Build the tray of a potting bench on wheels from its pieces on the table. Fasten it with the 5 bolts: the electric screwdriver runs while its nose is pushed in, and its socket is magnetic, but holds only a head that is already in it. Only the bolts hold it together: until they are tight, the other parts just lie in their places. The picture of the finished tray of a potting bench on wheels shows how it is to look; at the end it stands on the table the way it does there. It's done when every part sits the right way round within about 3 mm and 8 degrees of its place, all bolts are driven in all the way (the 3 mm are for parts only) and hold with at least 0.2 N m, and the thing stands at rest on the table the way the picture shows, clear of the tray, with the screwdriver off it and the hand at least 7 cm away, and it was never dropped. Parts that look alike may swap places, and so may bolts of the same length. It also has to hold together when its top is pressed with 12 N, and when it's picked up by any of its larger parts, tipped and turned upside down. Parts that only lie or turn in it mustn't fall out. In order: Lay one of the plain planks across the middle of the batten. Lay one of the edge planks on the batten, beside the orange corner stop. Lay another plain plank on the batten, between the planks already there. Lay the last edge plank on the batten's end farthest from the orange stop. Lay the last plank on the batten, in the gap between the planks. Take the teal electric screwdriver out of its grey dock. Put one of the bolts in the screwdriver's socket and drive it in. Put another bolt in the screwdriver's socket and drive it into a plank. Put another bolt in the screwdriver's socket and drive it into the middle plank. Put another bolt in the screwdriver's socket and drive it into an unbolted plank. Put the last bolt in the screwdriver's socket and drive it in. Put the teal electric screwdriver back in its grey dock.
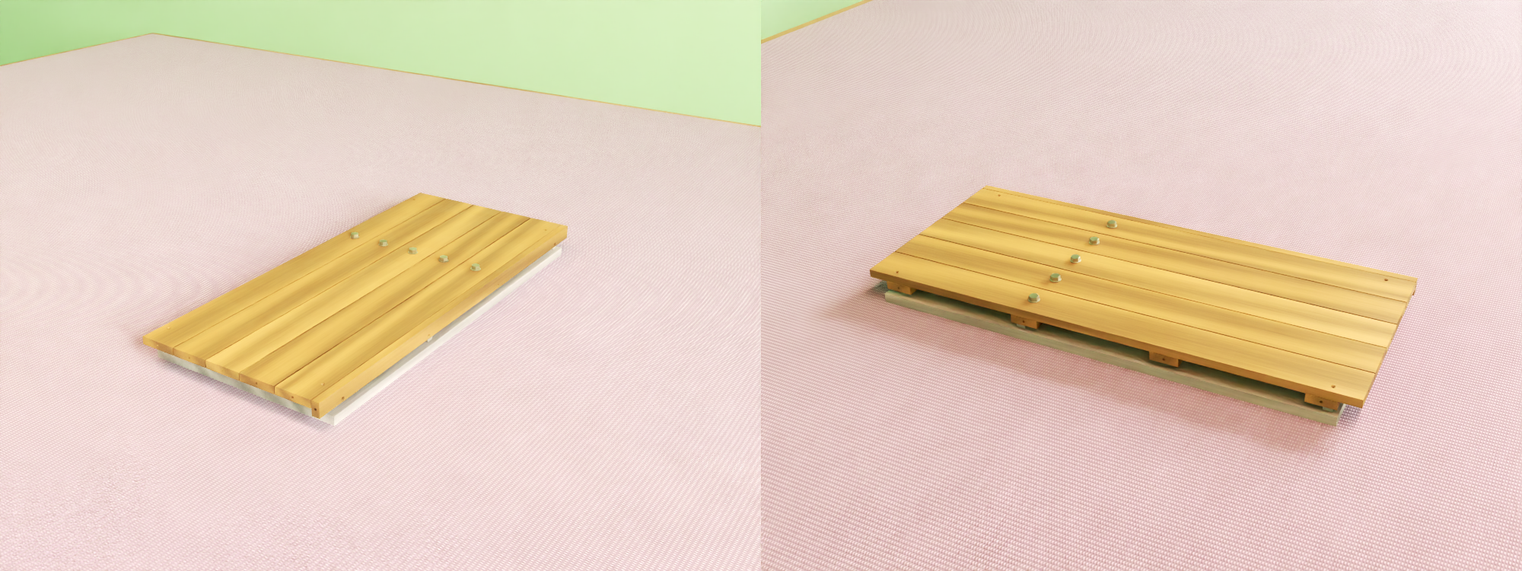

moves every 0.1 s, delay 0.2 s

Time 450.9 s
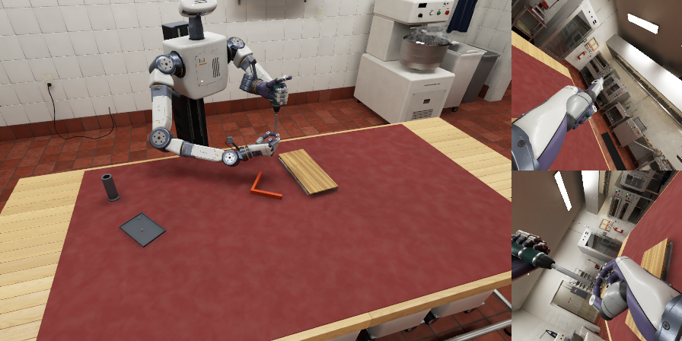C536 R516660539562463569573495431000t519541606i520553607m507545563r490543556l478542551e391672545 L516610522505497400400505495000t566405579i522455577m505458576r489460576l471454577e518653633

Ri500496498
hold
hold
hold
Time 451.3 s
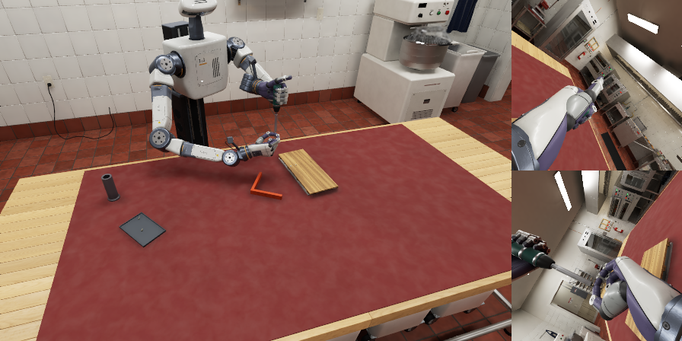C536 R516660539562463569573495431000t519541606i520553608m507545563r490543556l478542551e391672545 L516610522505497400400505495000t566405579i522455577m505458576r489460576l471454577e518653633

hold
hold
Ri501496497
hold
hold
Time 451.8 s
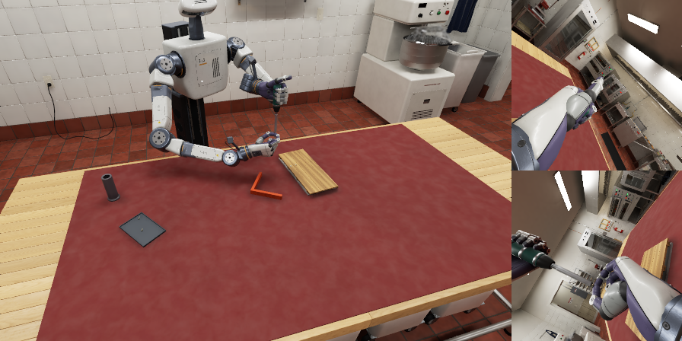C536 R516660539562463569573495431000t519541606i519553608m507545563r490543556l478542551e391672545 L516610522505497400400505495000t566405579i522455577m505458576r489460576l471454577e518653633

Rt500505498
hold
hold
hold
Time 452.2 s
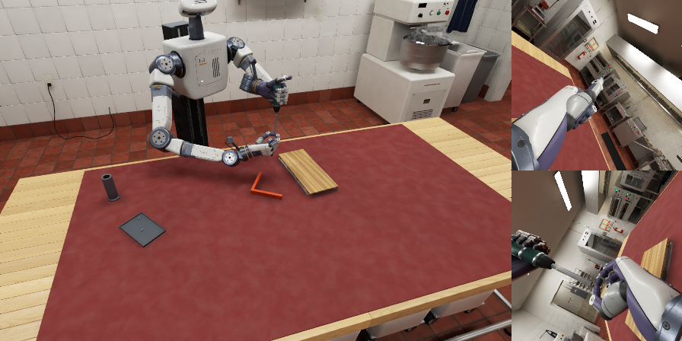C536 R516660539562463569573495431000t519541606i519553608m507545563r490543556l478542551e391672545 L516610522505497400400505495000t566405579i522455577m505458576r489460576l471454577e518653633

hold
hold
hold
hold
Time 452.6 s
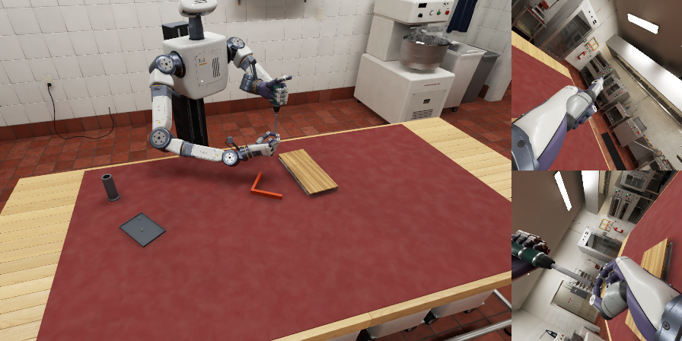C536 R516660539562463569573495431000t518541606i519553607m507545563r490543556l478542551e391672545 L516610522505497400400505495000t566405579i522455577m505458576r489460576l471454577e518653633

Rt500504498
hold
hold
hold
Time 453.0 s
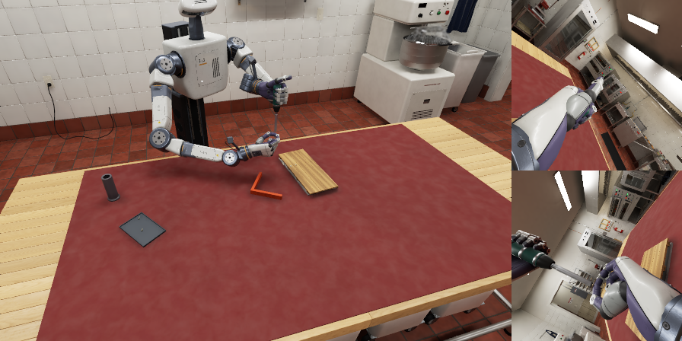C536 R516660539562463569573495431000t519542606i519552607m507545563r490543556l478542551e391672545 L516610522505497400400505495000t566405579i522455577m505458576r489460576l471454577e518653633

hold
hold
hold
hold
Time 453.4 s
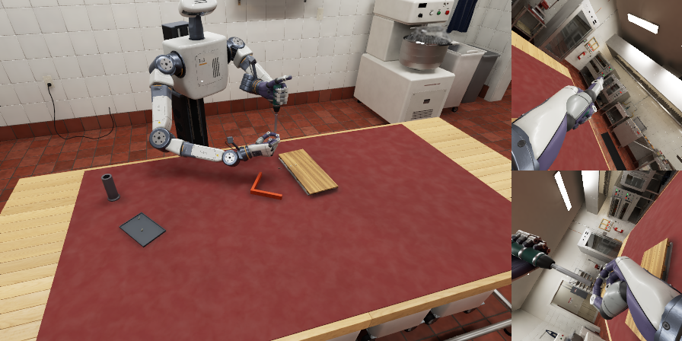C536 R516660539562463569573495431000t518542606i519552607m507545563r490543556l478542551e391672545 L516610522505497400400505495000t566405579i522455577m505458576r489460576l471454577e518653633

hold
hold
hold
hold
hold
hold
hold
hold
hold
hold
hold
hold
hold
hold
hold
R500500500
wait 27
Rt499503498i500497499
Rt500499499i500501500m500499504r500500503l500500502
R499502500t499492502i499507501m500498506r500499504l501498506
R497503497t500490501i499510501m500499507r500498508l501498505
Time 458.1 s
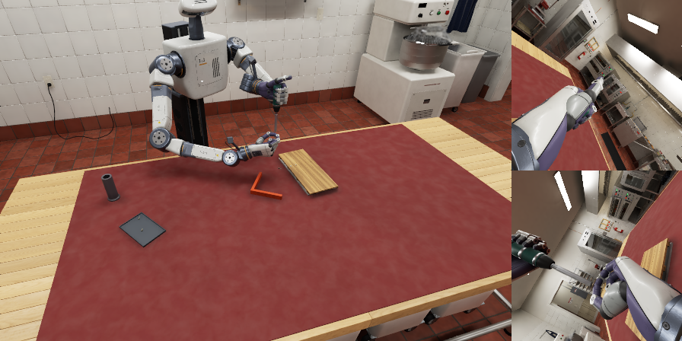C536 R516660539562463569573495431000t518542606i519552607m507545563r490543556l478542551e391672545 L516610522505497400400505495000t566405579i522455577m505458576r489460576l471454577e518653633

R494505494r500499504l500499503
R491506489m500501506l500500502
R487507486499500501500r500500502 L501501500
R484508482498500502500r500499503l500500502 L505505501
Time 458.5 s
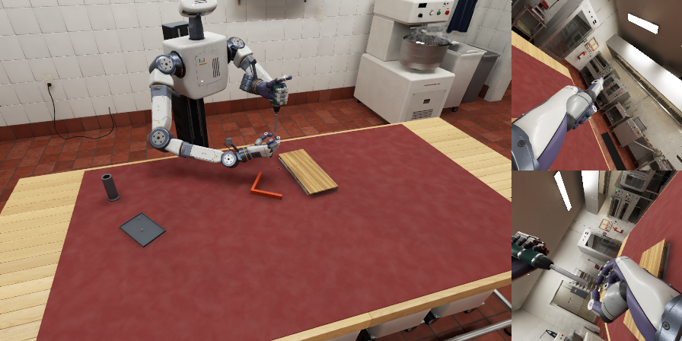C536 R515661537562463569573495431005t518533607i518561608m507543570r490541563l479540556e390672545 L516610522505497400400505495000t566405579i522455577m505458576r489460576l471454577e518653633

R481509480495500504500 L510512502501501500500
R480511479492501507500r500500502l500500501 L516519503500502500500
R481511479489501510500l501499502 L521525503500504500500e511510521
R484512480487501512500 L526531502500506500500
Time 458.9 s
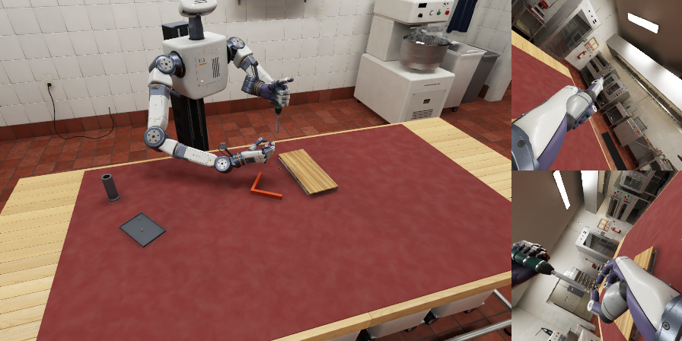C536 R508665530564468570573495431006t518532607i518562608m507544574r490540565l478540558e386670542 L518613522505497400400505495000t566405579i522455577m505458576r489460576l471454577e519654635

R488514484486500512500l500499501 L530534502500509500500
R492519489487501513500 L533538502501511500500e507516531
R496523494488501512500 L533539503500512500500e499522528
R499524499489501510500 L530539504500511500500e491525522
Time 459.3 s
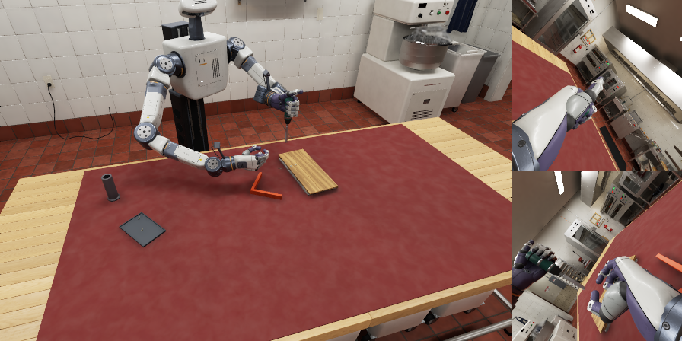C536 R503670524568488573573494431006t518532607i518562608m507544574r490540566l479539560e379662536 L526624523497497400400505503000t566405579i522455577m505458576r489460576l471454577e523659644

R501524501490500509500 L525536503500509500500e488523516
R503521502493500506500 L520532502500506499500
R503517502496500504500 L513528501500504500500r500500497e487514505
R502510502498500502500 L507522501
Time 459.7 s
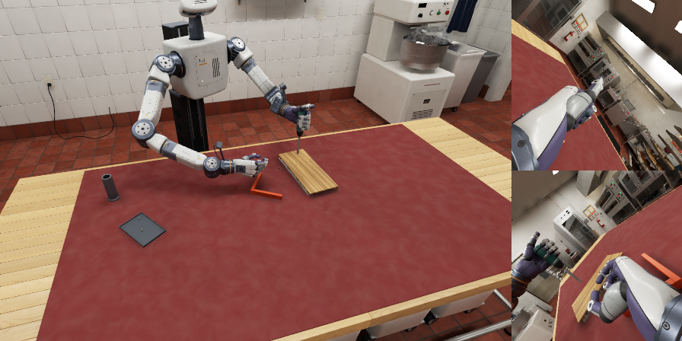C536 R502681523569511572573495432006t518532607i518562608m507544574r490540566l478539560e378658533 L539640524481497402402505518000t566405579i522455577m505458576r489460576l471454577e521667653

L502514500
hold
L500502500
hold
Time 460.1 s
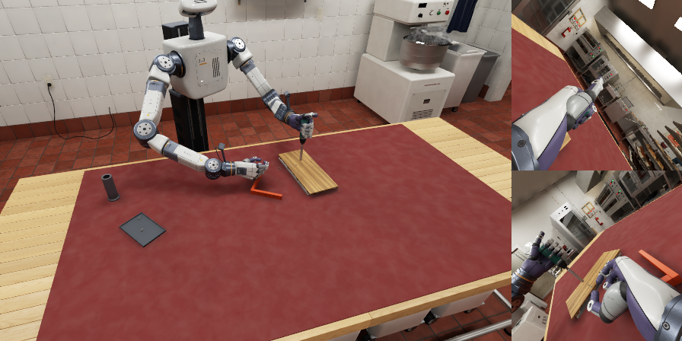C536 R503685523568514572573495432006t518532607i518562608m507544574r490540566l478539560e380658533 L541648524479496402402505521000t566405579i522455577m505458576r489460575l471454577e516672654

hold
L499499500501500499500
hold
L500499500
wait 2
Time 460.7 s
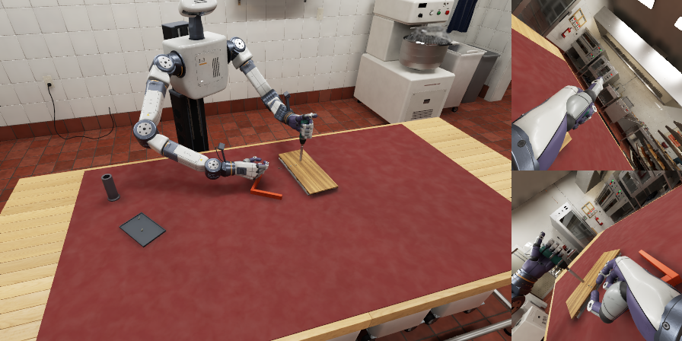C536 R503685523568514572573495432006t518532607i518562608m507544574r490540566l478539560e380658533 L541648524479497402402505521000t566405579i522455577m505458576r489460575l471454577e516672654

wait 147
R499500500t499503500i500497500
R495500497500501500500t500502499i500498499r500500499l500500499
R490500494499502501500t500505498i500496498m500500497r500500497l501500498
R482500490498505502500t501505498i501496498l501500497
R476500487498506502500t500504498m500500497r500500497
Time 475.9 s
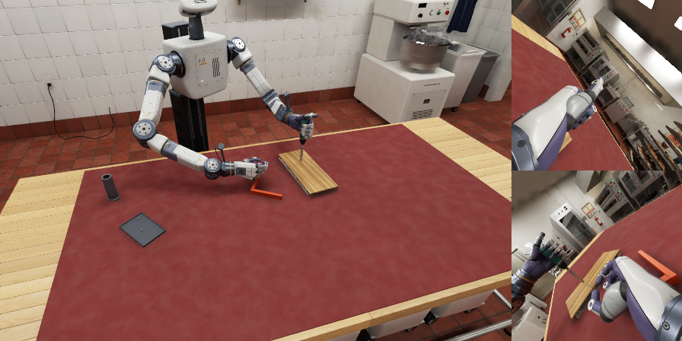C536 R503685523568514571573495431004t518534607i518560608m507544574r490540566l478539560e379658533 L542649524479497402402505521000t566405579i522455577m505458576r489460575l471454577e516672654

R469500482497509503500m500500497r500500497l501500497
R464499478496512505500t499497502i499503502m499500502r500500502l500500502
R462500476495514506500i499503502m499500504r500500502l500500502
R463501475495515507500m500499504r499501503
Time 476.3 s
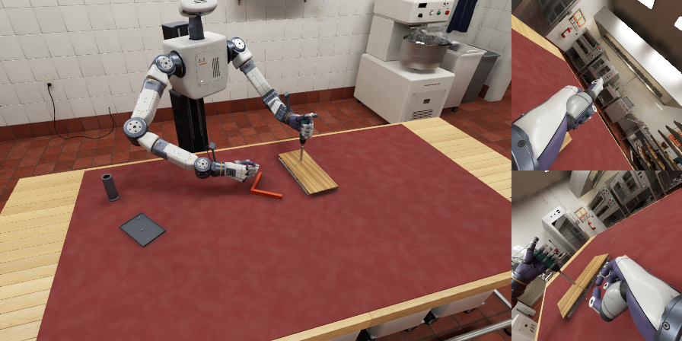C536 R492685516575520563565495424000t518538604i519556606m507544570r491540562l479539556e370655533 L542649524479497402402505521000t566405579i522455577m505458576r489460575l471454577e516672654

R464501476496516507500m500500502r499500502l500500501
R465499477496517508500l500500501
R467499479496517508500l500500501
R469500480496517509500
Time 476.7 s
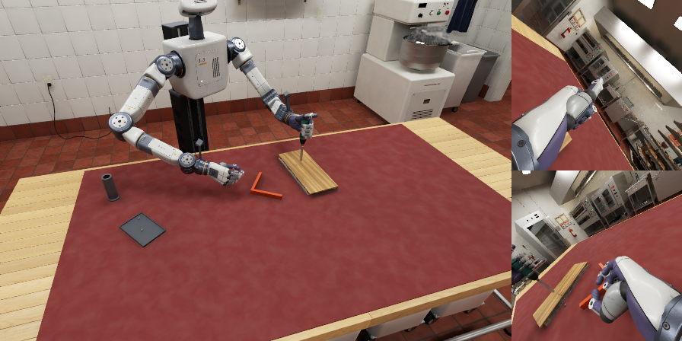C536 R480686507583529548551495414001t517535607i518560608m506543574r490541565l479539559e355650535 L542648524479497402402505521000t566405579i522455577m505458576r489460575l471454577e516672654

R471501482497517509500
R472500483498518509500e480489507
R472500484498518509500
R473500484498518509500
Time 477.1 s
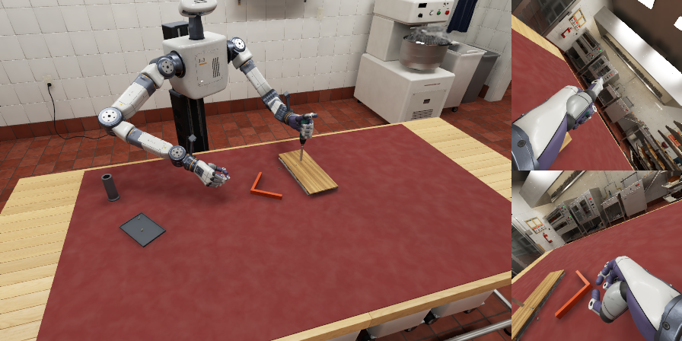C536 R466686497587543523527496404002t517535607i518560608m506543574r490540566l479539559e345646539 L542648524479497402402505521000t566405579i522455577m505458576r489460575l471454577e516672654

R474501484499518509500
R476500485500517509500
R475500484501517509500
R475499483501518510500e497486495
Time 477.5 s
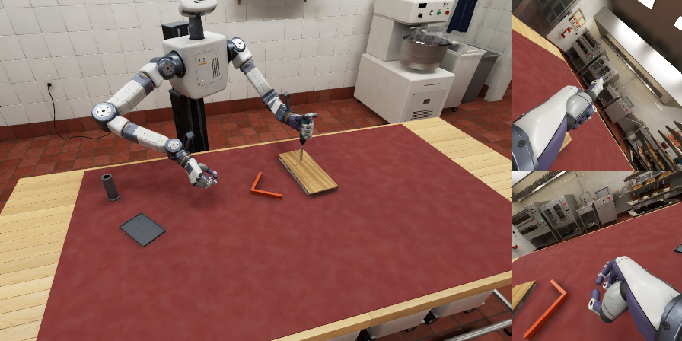C536 R455687490584554501503496400002t517535607i518560608m506543574r490540566l479539559e339642541 L542648524479497402402505521000t566405579i522455577m505458576r489460575l471454577e516672654

R474499482501518510500
R475499482502518510500
R476499483503517509500 Ll500501499
R477499483503517509500
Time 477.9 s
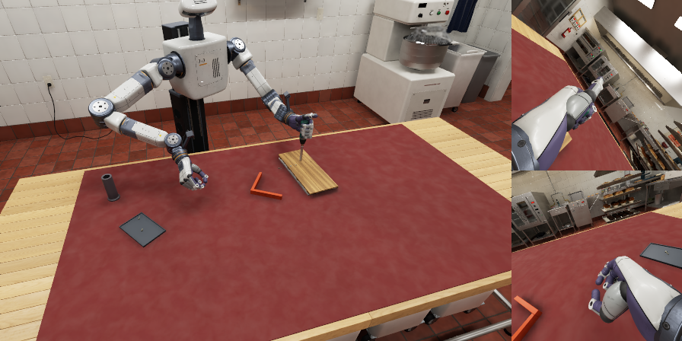C536 R445687483575564482480496402002t517535607i518560608m506543574r490540566l479539559e337637539 L542649524479497402402505521000t566405579i522455577m505458576r489460575l471454577e516673654

R477500482504517509500
R477499481504518509500
R476500481505518508500
R475501481505518508500
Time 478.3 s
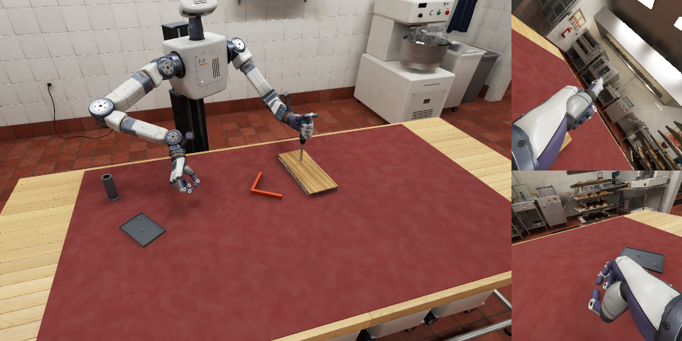C536 R435687475561573470458497409002t517535607i518560608m506543574r490540566l479539559e339636538 L542648524479497402402505521000t566405579i522455577m505458576r489460575l471454577e516673654

R474502481505518508500
R473501481506518508500
R472500479507518507500e510502495
R471499478507517506500
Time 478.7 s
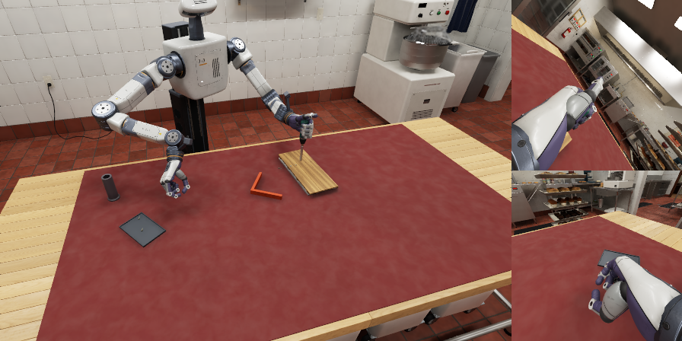C536 R424688468544581462438498422002t517535607i518560608m506543574r490540566l479539559e342639537 L542648524479497402402505521000t566405579i522455577m505458576r489460575l471454577e516673654

R470499477507517506500
R468501476507517506500
R467501474507517505500
R465502473507516504500
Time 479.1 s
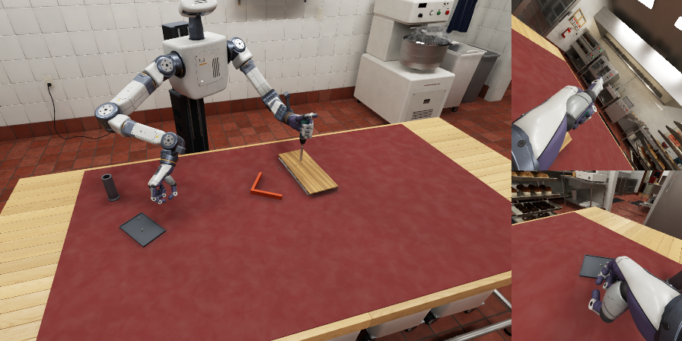C536 R412688459528588462421499438002t517535607i518560608m506543574r490540566l479539559e346640535 L542648524479497402402505521000t566405579i522455577m505458576r489460575l471454577e516672654

R465504473506514504500
R466509474506512503500
R474516479504509502500
R481523486502506501500
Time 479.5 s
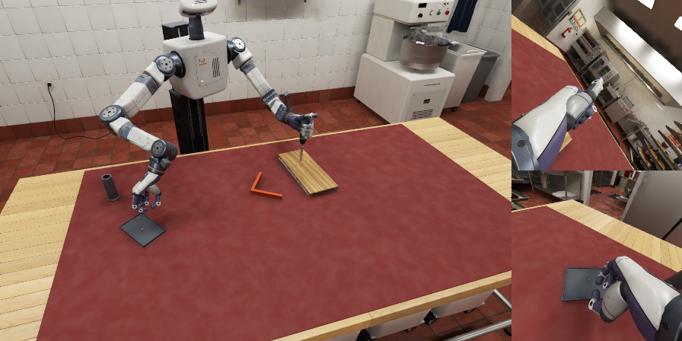C536 R398689449516593466410499455002t517535607i518560608m506543574r490540566l479539559e351641533 L542648524479497402402505521000t566405579i522455577m505458576r489460575l471454577e516672654

R490524493
R496520498e504504500
R500511500
hold
